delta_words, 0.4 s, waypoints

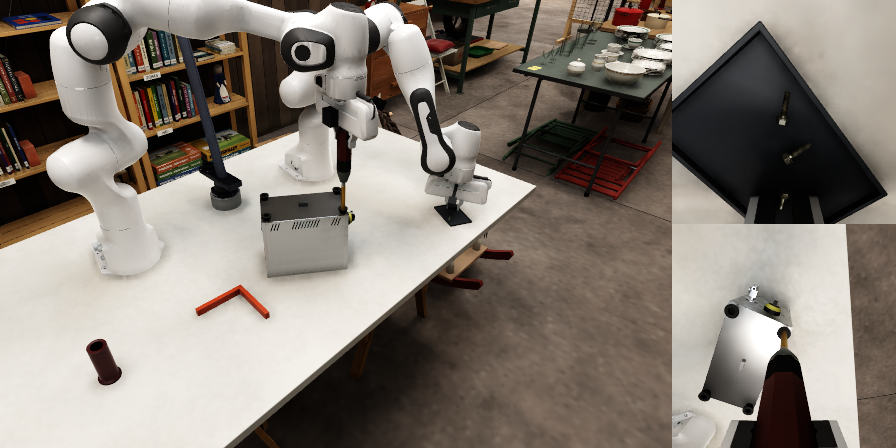R 23 453 973, 0 100 1, 55 1 -83, 34. L 395 831 1264, -2 100 -5, -93 0 36, 10. Camera 847, 0 58 81, 100 0 0

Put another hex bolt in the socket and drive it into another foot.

R right 0 tipaway 0 close 10 L away 2 tipaway 0 close 1
